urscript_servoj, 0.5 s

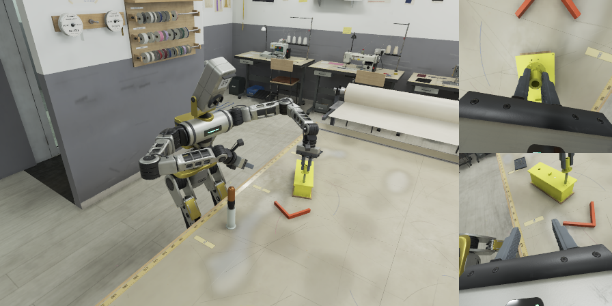R joints 96 51 -91 124 -62 39 152, 354 -2 248, 0 82 -57, 100 0 0, 59. L joints 109 56 -112 89 -73 74 -46, 503 296 166, 11 -17 -98, -97 -25 -6, 20. Torso joints 345. Base. Camera 1200 -920 982, -64 61 -48, 69 73 1
servoj([1.6809, 0.8986, -1.5910, 2.1664, -1.0758, 0.6848, 2.6456]) # right
rq_move(119) # right
servoj([1.9084, 0.9839, -1.9492, 1.5560, -1.2814, 1.2980, -0.8087]) # left
rq_move(208) # left
set_torso([0.345])
set_base([0.000, 0.000, 0.0000])

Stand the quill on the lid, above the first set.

servoj([1.6803, 0.8990, -1.5906, 2.1663, -1.0750, 0.6852, 2.6442]) # right
servoj([1.9098, 0.9272, -1.9649, 1.5283, -1.3014, 1.3367, -0.7797]) # left
rq_move(255) # left
set_base([0.000, 0.000, 0.0005])
